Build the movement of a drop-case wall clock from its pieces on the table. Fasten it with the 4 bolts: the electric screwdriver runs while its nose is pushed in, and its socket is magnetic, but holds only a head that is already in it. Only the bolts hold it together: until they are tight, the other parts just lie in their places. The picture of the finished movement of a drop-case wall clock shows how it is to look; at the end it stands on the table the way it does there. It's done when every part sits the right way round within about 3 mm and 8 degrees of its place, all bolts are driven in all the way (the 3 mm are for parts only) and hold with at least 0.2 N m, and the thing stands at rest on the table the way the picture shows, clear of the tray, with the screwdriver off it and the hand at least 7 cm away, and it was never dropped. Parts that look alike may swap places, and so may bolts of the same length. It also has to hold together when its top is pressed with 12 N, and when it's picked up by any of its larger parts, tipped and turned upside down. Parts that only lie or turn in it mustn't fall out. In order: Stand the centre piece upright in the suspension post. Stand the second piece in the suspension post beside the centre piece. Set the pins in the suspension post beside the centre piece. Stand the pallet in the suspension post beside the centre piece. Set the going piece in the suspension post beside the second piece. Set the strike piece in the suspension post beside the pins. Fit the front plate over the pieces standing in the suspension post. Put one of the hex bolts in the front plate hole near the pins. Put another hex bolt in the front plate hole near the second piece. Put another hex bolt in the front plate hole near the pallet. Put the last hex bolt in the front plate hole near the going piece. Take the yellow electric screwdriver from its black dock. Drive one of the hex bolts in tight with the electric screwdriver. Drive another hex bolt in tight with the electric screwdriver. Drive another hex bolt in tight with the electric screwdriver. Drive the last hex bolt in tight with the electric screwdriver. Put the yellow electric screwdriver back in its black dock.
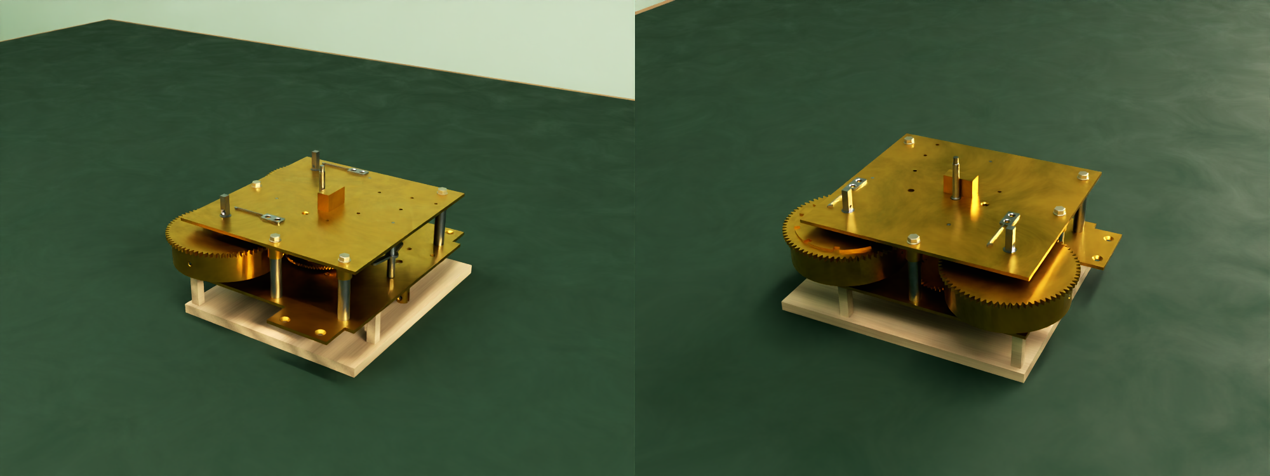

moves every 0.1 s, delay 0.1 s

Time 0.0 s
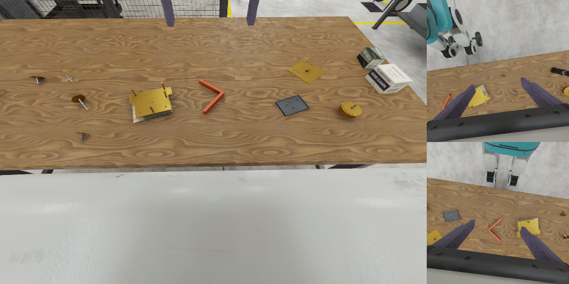C563 R501534328501600501400501498128e562497300 L390531298500600498400500501128e376488230 E499563

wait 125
R500495500 L500495500
R500488500e500488500 L500488500e500488500
R500480500e501479501 L500480500e499479500
R500475500e501473501 L500475500e498473500
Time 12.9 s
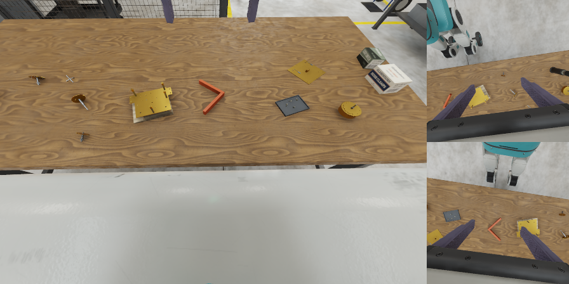C563 R501533328501600501400501498128e561495300 L390530298500600498400500501128e376485230 E499563

R500473500e501471501 L500473500e498471500
R500472500e501471502 L500473500e498470500
R500475500e502474503 L500475500e496472500
R500480500e502478504 L500480500e495477500
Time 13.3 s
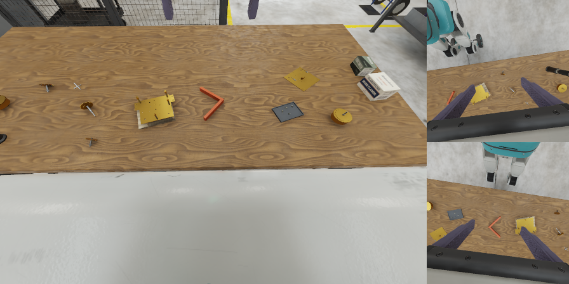C563 R501531328500600501400500498128e561494299 L390528298500600498400500501128e377484230 E499563

R500488500e502485505 L500488500e495484500
hold
L500500500
hold
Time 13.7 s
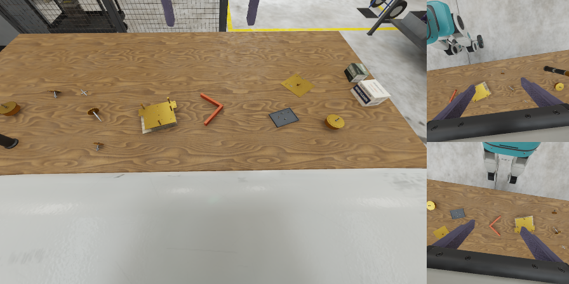C563 R501534328501600501400501498128e562497300 L390531298500600498400500501128e376488230 E499563

hold
hold
hold
hold
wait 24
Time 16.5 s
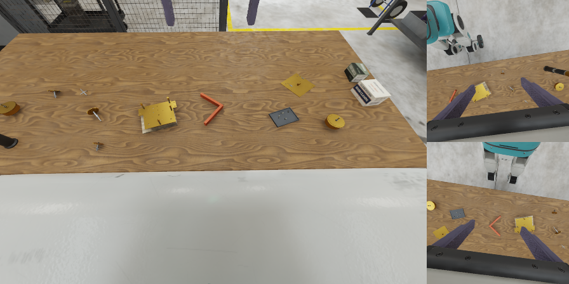C563 R501533328501600501400501498128e562497300 L390531298500600498400500501128e376487230 E499563

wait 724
R499500500 L499500499 B499500504
R496500500500499500500 L497500496500499500500 B498500511
R491499499500498500500 L494500492500498500500 B497500519
R488499499500497500500 L491500488500497500500 B496500527
R487500499500497500500 L490500486500497500500 B495500534
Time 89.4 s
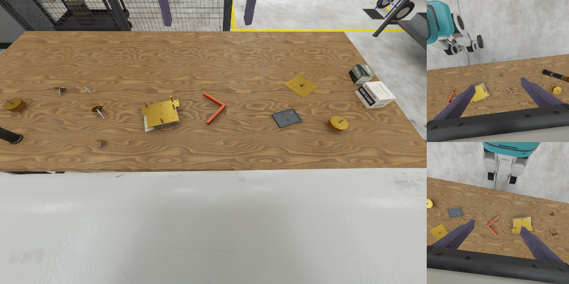C563 R499533328500600500400500496128e557497300 L388531296500600498400500499128e374490226 E499563

R487500499500497500500 L491500487500497500500 B494500541
R488500499501496500500 L491500487500497500500 B492500547
R488500499501496500500 L492500487500497500500 B491499554
R488499498500497500500 L493500487499497500500 B491499560
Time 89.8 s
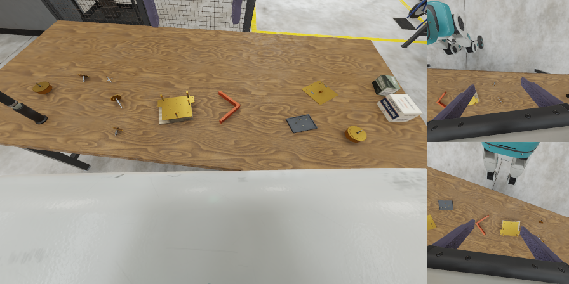C563 R494534327501600500400501490128e552497300 L385531290500600498400500494128e372494220 E499563

R489499499500498500500 L493499489499497500500 B490499565
R490500500500498500500 L493500490500497500500 B489500569
R491500499501498500500 L494500490500498500500 B489499573
R492500498501498500500 L495500491500498501500 B488499576
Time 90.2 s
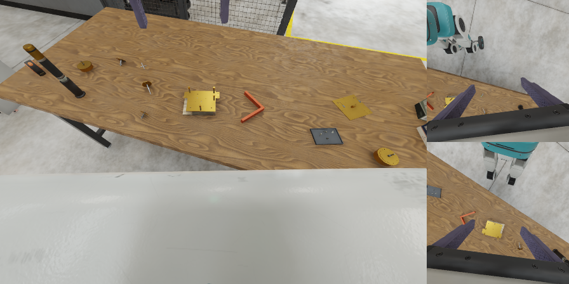C563 R489533327501600500401501486128e546496299 L382531285501600498401501490128e370498216 E499563

R494500499 L496499493e501499493 B487499579
R495500499500499501500 L497499494499499500500 B487499581
R496500498500498500500 L497500495499499500500e502497495 B488499582
R497500500 L498500497 B487499582
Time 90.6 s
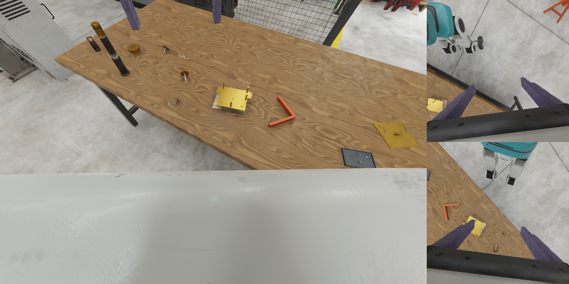C563 R486534327500600500401501484128e544496299 L380531283501600498401501488128e370498214 E499563

B487499582
R500500499 B487499581
R502500499 L501500500 B488499578
R503500501500501501500 L502500503 B488499576
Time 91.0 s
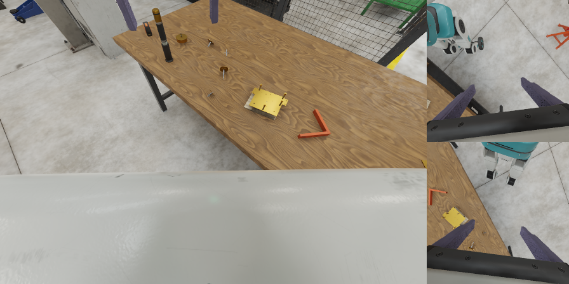C563 R485534327501600500401501483128e543496299 L380531282501600498401500488128e370498213 E499563

R504500501 L503500505 B489499573
R505500501500501500500 L504500505500501500500 B490500569
R506500501500502500500 L504500506500502500500 B490500564
R507500501 L505500508500502500500 B491499558
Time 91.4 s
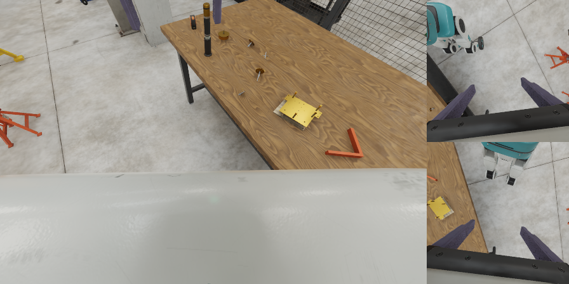C563 R487533327501600500401501485128e546496299 L381531284501600498401500489128e371497216 E499563

R509500501500502500500 L506499509500502500500 B492499553
R511500502500503500500 L507499510500502501500 B493500547
R511501502500503500500 L507500511500503501500 B493500540
R511500501500503500500 L507501512500503500500e502495510 B494500533
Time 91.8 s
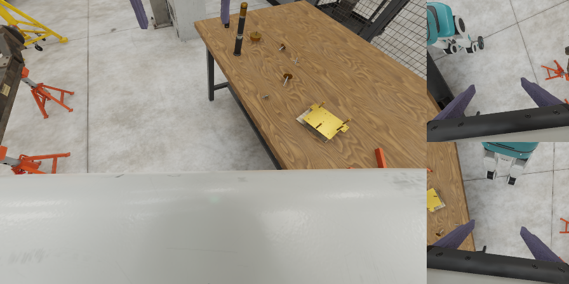C563 R491534327501600500401501489128e551497300 L383531288500600498400500492128e373493220 E499563

R512500501500503500500 L509500512500503500500 B496500526
R513500502500503500500 L509500513500503500500 B498500518
R514501501500503500500 L510500515500504500500 B499500510
R514500501500503501500 L510500514500504500500 B501500503
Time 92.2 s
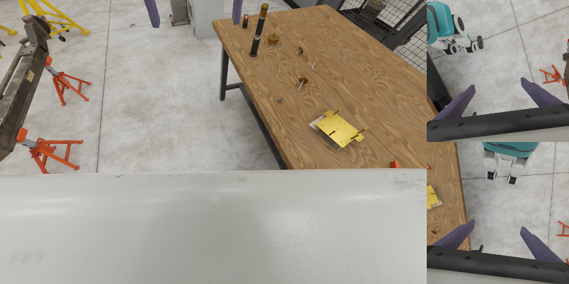C563 R497534328501600501400501493128e558497300 L387531293500600497400500497128e374490227 E499563

R512500500500503501500 L509499512 B506500500
R508500501500502500500 L507500509500502499500 B515500500
R504501502 L503501506 B525500500
R501501502499501499500 B535500500
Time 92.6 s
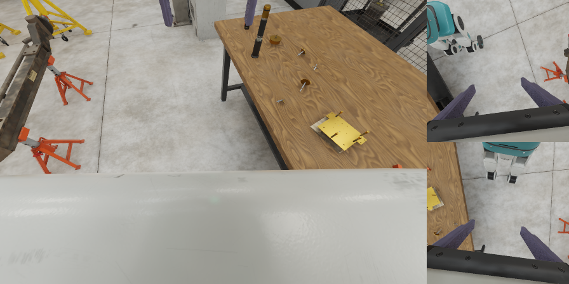C563 R501533328500600501400500497128e562497302 L390531298500600497400500501128e376487232 E499563

B543500501
B549500501
B555500501
B560500501
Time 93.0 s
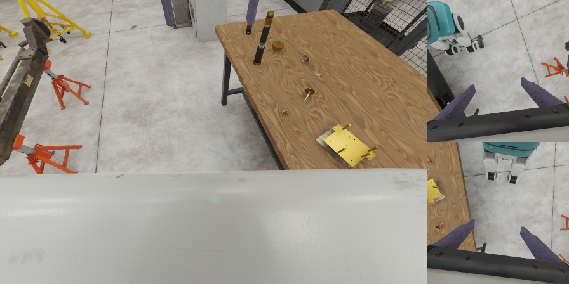C563 R501533328501600501400501498128e561497303 L390531298500600498400500501128e376487233 E499563

B564500501
B567500501
B568500501
B568500501
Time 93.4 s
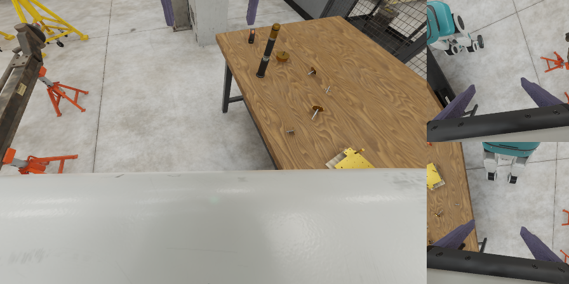C563 R501533328501600501400501498128e561497304 L390531298500600497400500501128e376487234 E499563

B567500501
B565500501
B562500501
L501500500 B557500500
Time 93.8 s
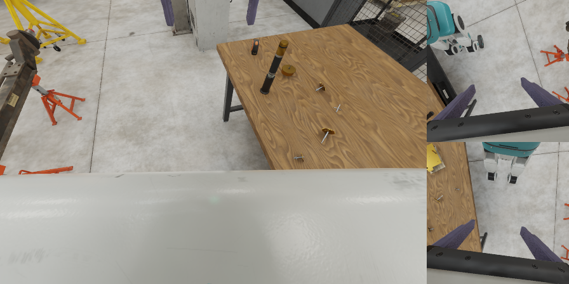C563 R501534328501600501400501498128e561497303 L390531298500600497400500501128e376487233 E499563

B550500500
R501500499 B543500501
R500499498 L499499498 B536500501
B527500500
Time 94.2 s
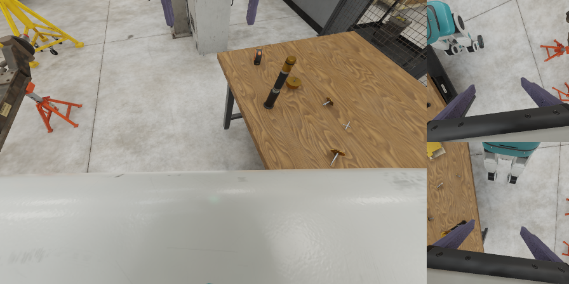C563 R501534328501600500400501498128e561497302 L390531298500600497400500501128e376487232 E499563

R500500499 L500500500 B518500500
B509500500
B503500498
R502499499 L502499501501501500500 B501500492
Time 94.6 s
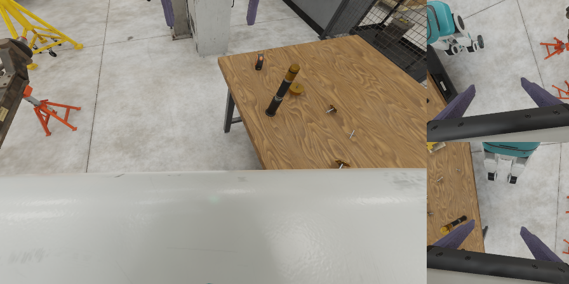C563 R501534328501600500400501498128e562497300 L390531298500600497400500501128e376487230 E499563

R506499500500502500500 L505500506500502500500 B503500485
R511500501500503500500 L508500510500503501500 B505500477
R514501501500503501500 L510500513500503501500 B506500469
R514500500500503501500 L511500513500503500500 B507500461
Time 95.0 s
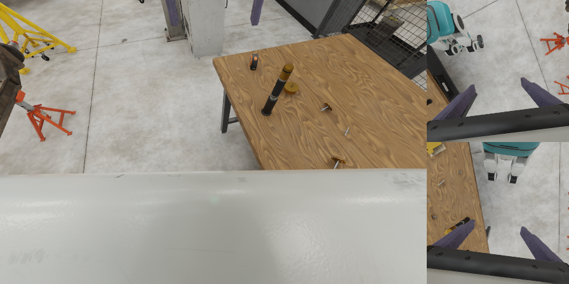C563 R505534328501600501400501501128e567498299 L393531301500600498400500504128e379484235 E499563

R513500499500503500500 L511500512500503500500 B509500455
R512500500499503499500 L510500512500503500500 B510500449
R511500500499503500500 L510500512500503500500 B511499442
R511500499500503500500 L510500510501503500500 B512499437
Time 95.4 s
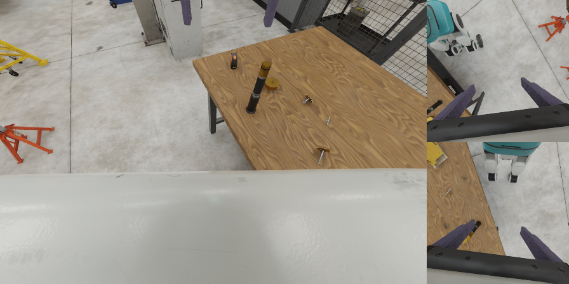C563 R510534327501600500400501505128e573498299 L397531307500600497400500509128e382481242 E499563

R512500499500503500500 L509500509501503500500 B512499432
R509500499500503500500 L507500508 B513499428
R507500499500502500500 L506500507500502499500 B514499425
R506500500 L506500506500502500500 B515499422
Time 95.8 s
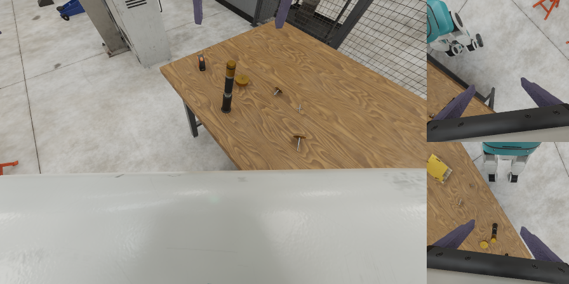C563 R514534327500600501400500510128e577499298 L400531311500600497401500513128e384480246 E499563

R506500500500501500500 L505500505500502500500 B515499420
R505500499500502500500 L504499504 B515499418
R504500499 L503499503501501500500 B515499418
L502500502 B515499418
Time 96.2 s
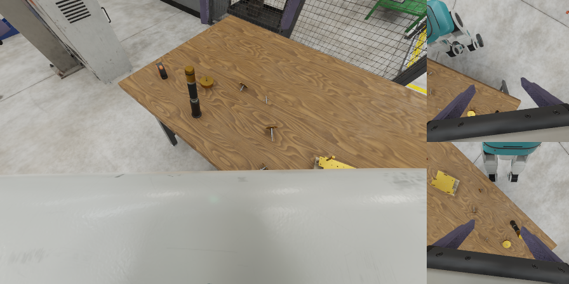C563 R516534326500600501401500512128e579499297 L402531313500600497401500515128e386479248 E499563

B515499419
L500500499 B514499420
R499499500 L499500498500499500500 B514499423
R497499500500499500500 L497500496 B514499426
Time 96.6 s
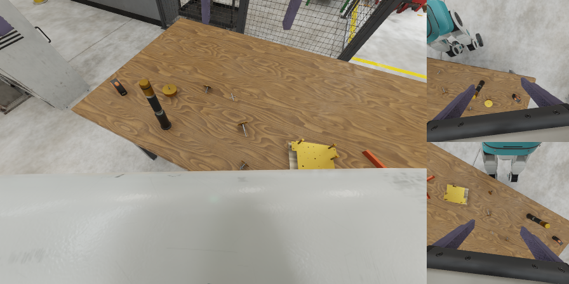C563 R517534326500600500401500512128e579499297 L403531313500600497401500516128e385479248 E499563

R495500500 L496500496500499500500 B513499430
R494501500500498499500 L495500495501498500500 B512499435
R493500500 L494500493501498500500 B511499440
R492499501500498500500 L493500492500498500500 B510499445
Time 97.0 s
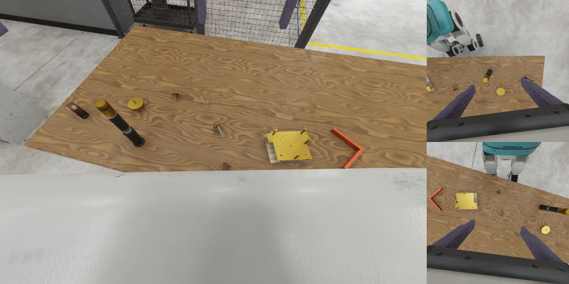C563 R515534327501600500400501510128e575499298 L401531311499600498401500513128e383480244 E499563

R491500501500497500500 L492500492500498500500 B509500451
R490500501500497500500 L492500491500498500500 B508500458
R489500500500498500500 L490500489500497500500 B507500465
R488500500501497500500 L490500489500497500500 B505500472
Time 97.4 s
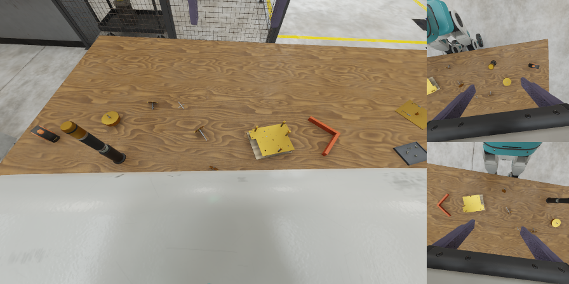C563 R510534327501600500400501506128e570498299 L397531307500600498400500510128e381482239 E499563

R488500500501497500500 L490500488500497500500 B503500479
R487499500500497500500 L490500487500497500500 B502500487
R487499500500496500500 L490500487500496500500
R487500500500496500500 L490500488500496500500
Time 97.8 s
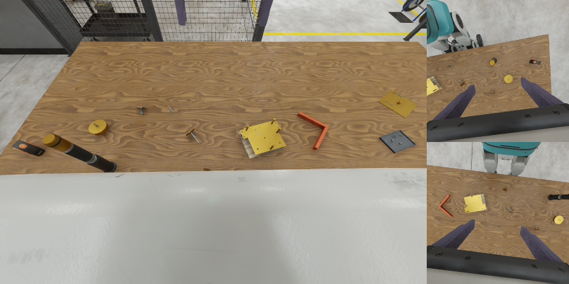C563 R505533328501600500400501501128e564498300 L393531302500600498400500505128e377485233 E499563

R490500500 L492500490
R495500500500499500500 L496500494500499500500
L499500498
R500501500
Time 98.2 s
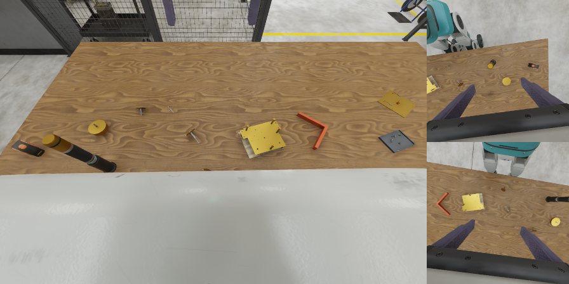C563 R502533328501600500400501498128e562498300 L390531299500600498400500502128e376487230 E499563

R499500500 L499500499
hold
hold
hold
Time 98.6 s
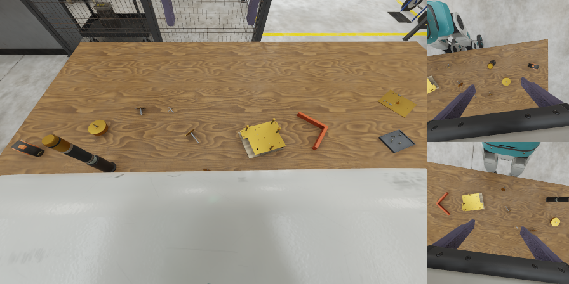C563 R501533328501600500400501498128e561498300 L390531298500600498400500502128e376487230 E499563

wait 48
L498501499
L494504498
L491507497501499499500
L488509495501499498500e493511491
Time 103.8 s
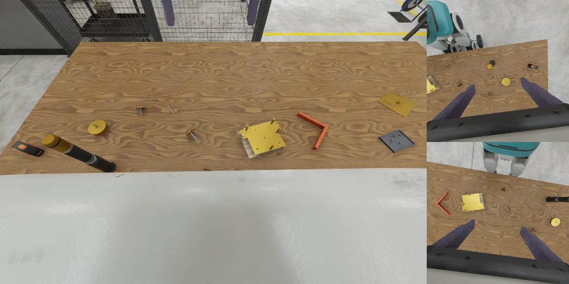C563 R501533328501600500400501498128e561498300 L388532298500600498400500501128e374490229 E499563

L486512494501499498500
L485515494502499498500e491516489
L485519495502500498500
L485523495501501498500e489523491
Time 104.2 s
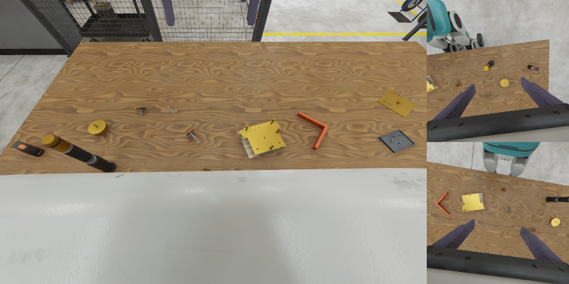C563 R501533328501600500400501498128e561498300 L382538295503600501400503500128e370497224 E499563

L487527497501502497500
L491530499501504497500
L496533502501506497500
L501534505502507497500
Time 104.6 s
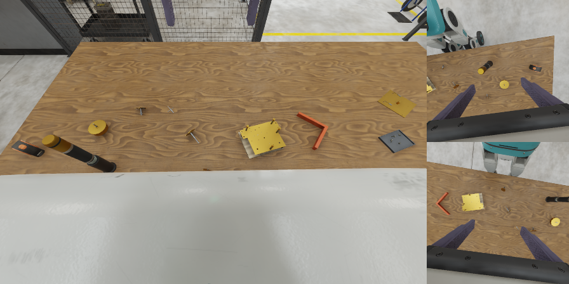C563 R501534328501600500400501498128e562498300 L378550294508600503400508505128e365511223 E499563

L507535509502509498500e492533507
L513534514502511499500e493536515
L521531519502513498500e496534521
L528526520502512495500
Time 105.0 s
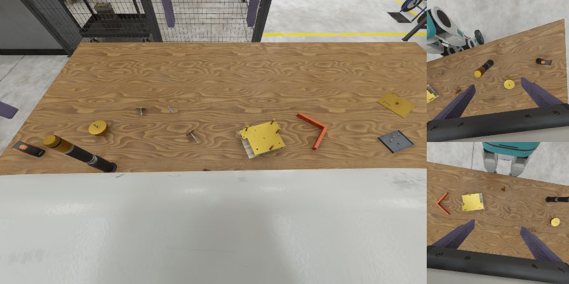C563 R501534328501600500400501498128e561498300 L381566299513599504403511520128e362526228 E499563

L534520521501511492500e500526527
Re500499501 L539515521500511492500e502519530
L542511522500511494500e504513532
L547505524501513495500e507510539
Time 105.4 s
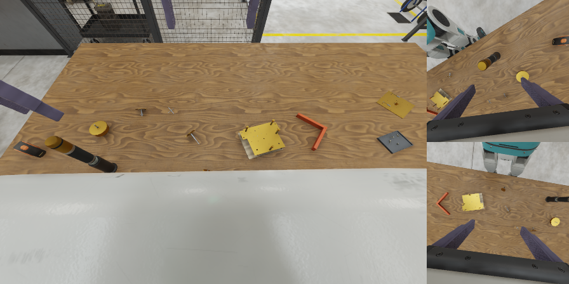C563 R501534328501600500400501498128e561498301 L395575308523597502409520535128e363536240 E499563

L548501524501514497500e509503540
L542501519501514499500e510498536
L537498516501513501500e511493534
L534496514501512503500e512489532
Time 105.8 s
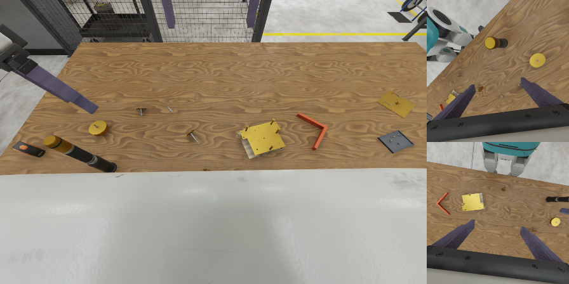C563 R501534328501600500400501498128e562498300 L414576318526597498419523554128e368536257 E499563

L530494512501511504500e513485529
Re500500499 L526494510501510506500e513482526
L522494509502509507500e513481522
L517493508502508507500e513481519
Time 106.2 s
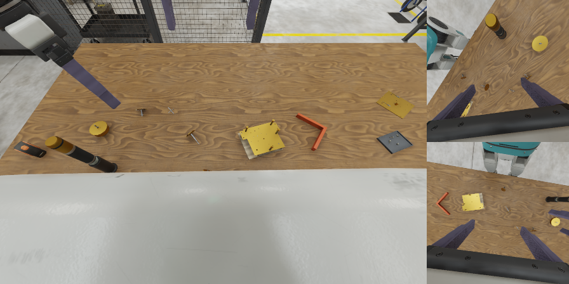C563 R501534328501600500400501498128e561498300 L427573323517598495428516567128e374528270 E499563

L514492507502507507500e513479516
L511494505502506507500e512481513
L508494505502505506500e511483510
L505494504502504506500
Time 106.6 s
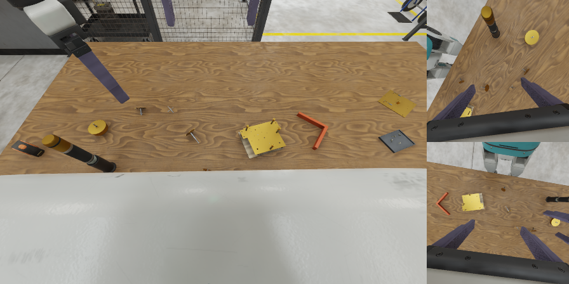C563 R501534328501600500400501498128e561498300 L432570326506600497434506575128e379519275 E499563

L503495503501503505500e508487506
L502496503501502504500
L502497502
hold
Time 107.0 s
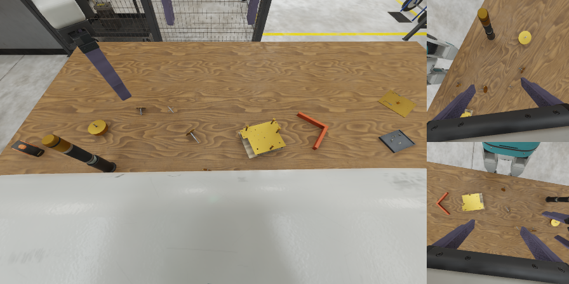C563 R501533328501600500400501498128e561498300 L434567327499600498437500577128e382515278 E499563

L500500500500500500500
hold
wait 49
L500500500500501500500
L503503500500503500500
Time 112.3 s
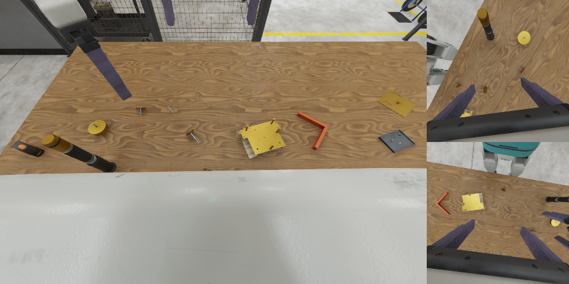C563 R501533328501600500400501498128e561498300 L434567327498600498437500577128e382515278 E499563

L506507500500506500460e502499502
L509513501500511500460
L512518501500516500460
L517525501500521500460
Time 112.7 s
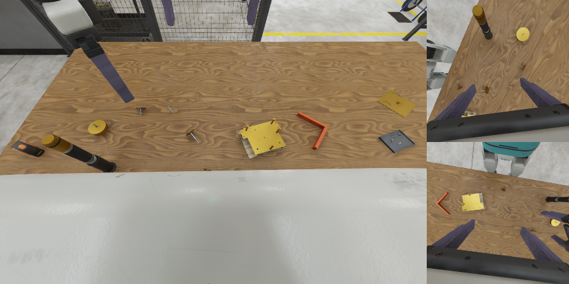C563 R501533328501600500400501498128e561498300 L437571328498600499447500585103e383517280 E499563

L521530501500526500473
L525534501501529500500
L528536501501530500500e514512515
L528537502500531500500
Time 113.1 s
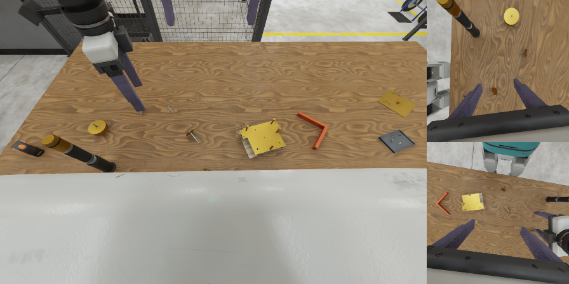C563 R501533328501600500400501498128e561498300 L447585329498600500485500599080e388522286 E499563

L527538503500531500500
L528537502500531499500
L528536501501531499500
L527536502501530500500e521514514
